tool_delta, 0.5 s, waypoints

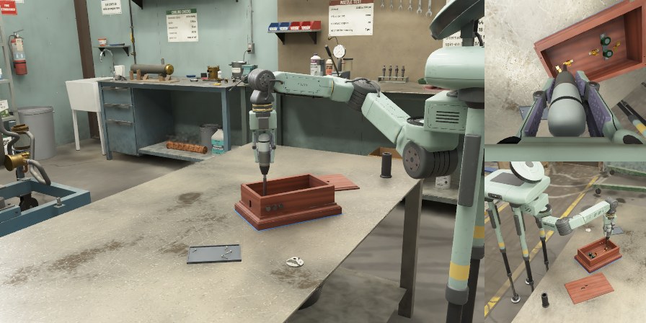R 58 390 1453, 1 100 0, 100 -1 0, 35. Base. Camera 1359, -1 27 96, 100 3 0

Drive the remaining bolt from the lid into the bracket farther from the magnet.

R501500511500500500465 B500500500
